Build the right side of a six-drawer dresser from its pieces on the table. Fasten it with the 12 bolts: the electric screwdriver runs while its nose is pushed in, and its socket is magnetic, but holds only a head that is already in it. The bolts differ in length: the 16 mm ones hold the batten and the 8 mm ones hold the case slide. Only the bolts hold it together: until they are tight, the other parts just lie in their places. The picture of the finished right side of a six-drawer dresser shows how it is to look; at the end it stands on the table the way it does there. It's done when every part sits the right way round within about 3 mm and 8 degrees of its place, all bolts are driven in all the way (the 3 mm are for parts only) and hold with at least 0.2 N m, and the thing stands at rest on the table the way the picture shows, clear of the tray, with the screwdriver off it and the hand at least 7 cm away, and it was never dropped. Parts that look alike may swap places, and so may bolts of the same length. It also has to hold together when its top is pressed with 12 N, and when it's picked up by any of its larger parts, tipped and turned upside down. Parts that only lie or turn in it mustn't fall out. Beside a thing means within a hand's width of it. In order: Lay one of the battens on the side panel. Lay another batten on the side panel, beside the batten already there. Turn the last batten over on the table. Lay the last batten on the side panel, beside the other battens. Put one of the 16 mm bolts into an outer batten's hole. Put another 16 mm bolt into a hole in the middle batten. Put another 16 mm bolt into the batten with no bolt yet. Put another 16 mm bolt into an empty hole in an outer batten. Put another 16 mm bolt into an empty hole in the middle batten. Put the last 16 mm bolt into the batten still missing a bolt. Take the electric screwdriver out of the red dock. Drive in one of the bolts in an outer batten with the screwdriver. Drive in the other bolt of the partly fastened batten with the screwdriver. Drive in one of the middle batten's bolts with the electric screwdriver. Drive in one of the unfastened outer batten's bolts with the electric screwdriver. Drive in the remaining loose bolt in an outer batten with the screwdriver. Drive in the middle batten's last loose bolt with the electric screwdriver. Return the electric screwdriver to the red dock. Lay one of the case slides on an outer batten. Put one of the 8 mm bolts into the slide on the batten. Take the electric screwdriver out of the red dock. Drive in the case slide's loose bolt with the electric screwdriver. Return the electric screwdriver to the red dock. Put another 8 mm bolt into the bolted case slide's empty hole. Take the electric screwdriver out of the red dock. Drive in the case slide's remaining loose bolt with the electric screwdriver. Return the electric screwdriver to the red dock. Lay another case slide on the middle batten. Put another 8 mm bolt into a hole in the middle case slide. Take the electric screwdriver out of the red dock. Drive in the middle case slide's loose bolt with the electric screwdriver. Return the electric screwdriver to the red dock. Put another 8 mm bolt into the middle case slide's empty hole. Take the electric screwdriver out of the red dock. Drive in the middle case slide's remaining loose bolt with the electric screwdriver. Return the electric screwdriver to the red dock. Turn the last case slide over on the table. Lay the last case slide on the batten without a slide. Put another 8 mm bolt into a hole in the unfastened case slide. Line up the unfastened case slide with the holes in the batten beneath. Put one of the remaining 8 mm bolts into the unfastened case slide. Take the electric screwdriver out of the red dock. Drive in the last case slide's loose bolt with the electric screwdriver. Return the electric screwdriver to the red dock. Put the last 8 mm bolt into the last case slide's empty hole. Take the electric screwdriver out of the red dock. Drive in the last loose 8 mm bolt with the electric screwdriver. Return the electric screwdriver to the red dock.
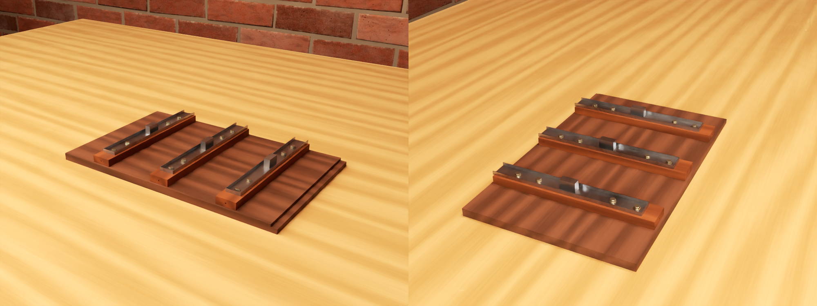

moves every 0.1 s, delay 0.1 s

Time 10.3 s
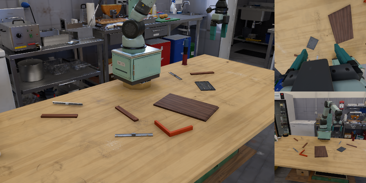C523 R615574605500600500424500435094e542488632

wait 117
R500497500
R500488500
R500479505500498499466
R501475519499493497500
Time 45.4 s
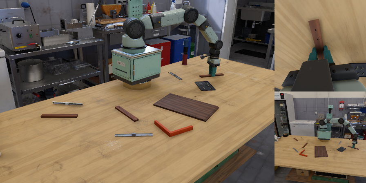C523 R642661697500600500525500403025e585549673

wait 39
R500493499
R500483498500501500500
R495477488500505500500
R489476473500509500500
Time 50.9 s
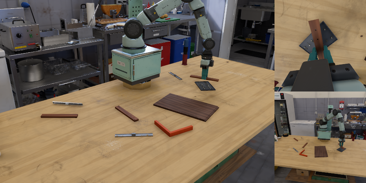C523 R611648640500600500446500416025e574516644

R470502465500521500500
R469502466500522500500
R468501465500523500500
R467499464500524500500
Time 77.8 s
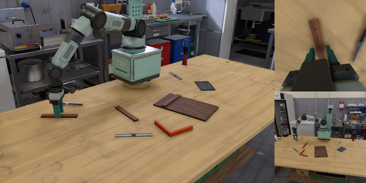C523 R403659542500600500501500600042e449542575

R500505500
hold
hold
hold
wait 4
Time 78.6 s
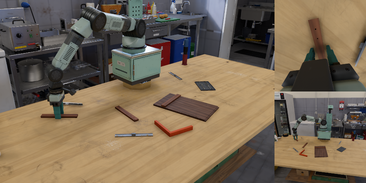C523 R403661542500600500501500600042e449544575

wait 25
R500500500500500500460
R500500500500500500460
R500500500500500500460
R500500500500500500465
hold
hold
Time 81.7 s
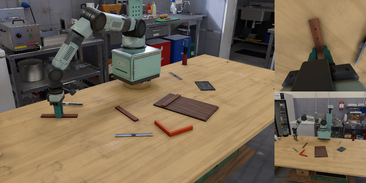C523 R403661542500600500501500600025e449544575

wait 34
R500498500
R501489499
R504480499500498500500
R518476498500492500500
R533476497500485500500
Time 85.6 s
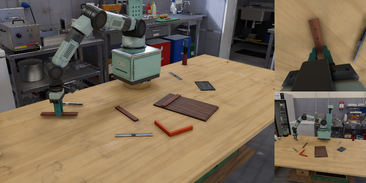C523 R404655542500600500498500600025e452537576

R543482496500480500500
R546489497501478499500
R546493497501477500500
R546496498500476500500
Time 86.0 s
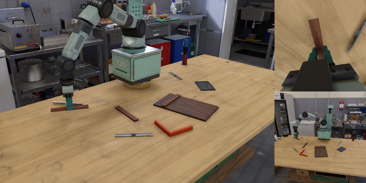C523 R423648540500600500469500595025e462526576

R546498500500475500500
R545499502500475499500
R545498503500475499500
R546498505500475500500
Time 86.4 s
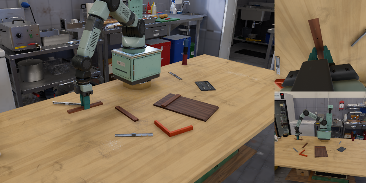C523 R443648541500600500435500576025e470519576

R543499505500475500500
R543501505500474500500
R541501507500474500500
R541500509500473500500
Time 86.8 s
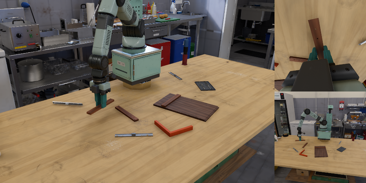C523 R462647543500600500411500546025e478515576

R539500509501473500500
R538500509501473500500
R539500509500472500500
R539500508500472499500
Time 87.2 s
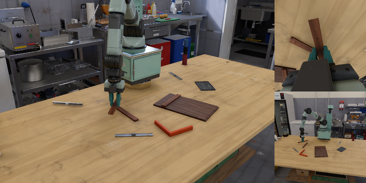C523 R479647547500600500400500506025e486513576

R537501508500472499500
R537501509500472500500
R537501511500471500500
R536500511500472500500
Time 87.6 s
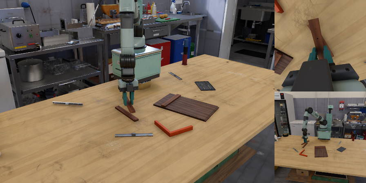C523 R494648550500600500405500469025e493512576

R534499510500472500500
R534498509500471500500
R533499509500471500500
R533500510500471500500
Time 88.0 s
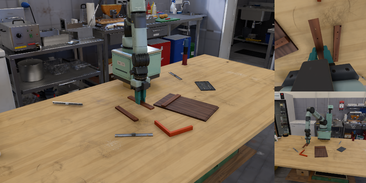C523 R511647555500600500431500427025e505510577

R533500510500471500500
R534499509500471500500
R533499508500472500500
R534500508500471500500
